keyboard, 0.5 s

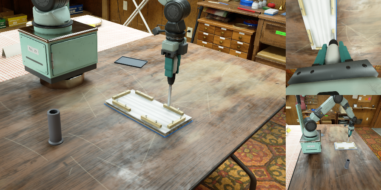R 129 485 1134, 0 100 0, 56 0 83, 35. Camera 655, 2 46 89, 100 -5 0

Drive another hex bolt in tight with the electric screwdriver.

> x10
